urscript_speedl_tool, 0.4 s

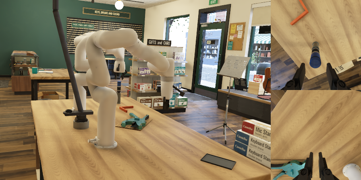R 201 334 1440, 4 100 -1, -34 1 -94, 14. L -134 284 2297, 0 100 0, -100 0 9, 52. Camera 1293, 1 17 99, 100 -6 0

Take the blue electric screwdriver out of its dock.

speedl(in_tool([0.008, 0.009, -0.003, 0.00, -0.05, -0.01]), a=5) # right
rq_move(216) # right
speedl(in_tool([0.000, 0.000, 0.000, 0.00, 0.00, 0.00]), a=5) # left
rq_move(105) # left
